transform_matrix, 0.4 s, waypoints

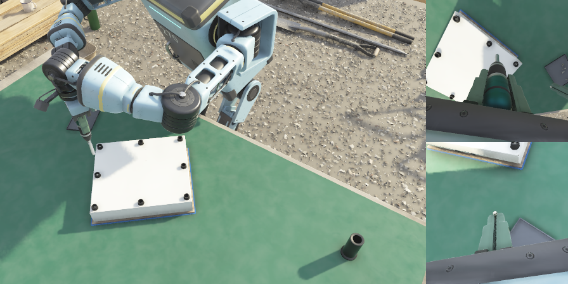R 424 -123 854, 1 61 -80, 100 -5 -2, 2. L 541 105 1027, 1 -1 -100, -16 -99 1, 31. Base. Camera 745 915 1819, -43 -49 -76, -76 65 0
right matrix: 0.052 0.999 0.013 0.424 0.795 -0.049 0.605 -0.123 0.605 -0.021 -0.796 0.854; gripper: 0.002
left matrix: 0.987 -0.160 0.011 0.541 -0.160 -0.987 -0.009 0.105 0.012 0.007 -1.000 1.027; gripper: 0.031
base: 0.000 0.000 0.000

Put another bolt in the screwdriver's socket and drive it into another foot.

right matrix: 0.010 1.000 0.011 0.433 0.364 -0.014 0.931 -0.069 0.931 -0.005 -0.364 0.889; gripper: 0.000
left matrix: 0.964 -0.264 0.008 0.485 -0.264 -0.964 -0.010 0.026 0.011 0.008 -1.000 1.051; gripper: 0.000
